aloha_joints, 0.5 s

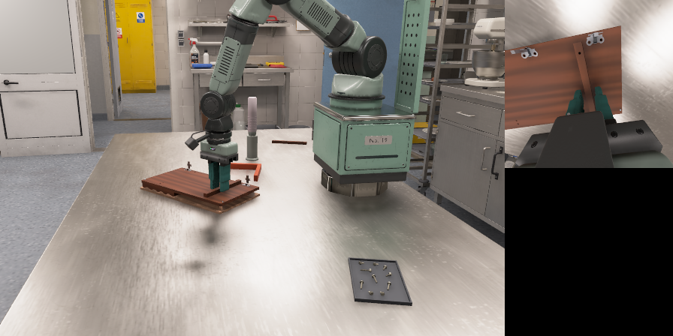R joints -29 54 -20 114 52 20 103, 413 62 45, 0 0 -100, -69 72 0, 24. Camera 513 1210 443, -16 -94 -29, -99 16 0
[-0.500, 0.949, -0.343, 1.996, 0.910, 0.355, 1.799, 0.26]

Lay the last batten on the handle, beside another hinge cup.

[-0.529, 0.872, -0.424, 2.003, 0.830, 0.443, 1.807, 0.26]
